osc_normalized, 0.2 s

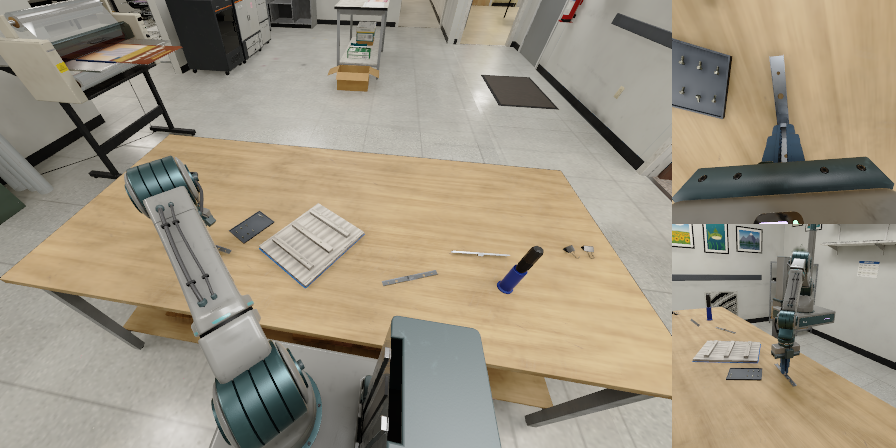R 503 -452 40, 0 1 -100, 18 98 0, 7. Base. Head -80 47. Camera -62 71 786, 12 -67 -73, -98 -17 0

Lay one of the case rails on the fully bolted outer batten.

[-0.113, -0.051, 0.079, -0.001, 0.000, -0.024, 0.99, 0.000, 0.000, 0.000, 0.000, 0.000]
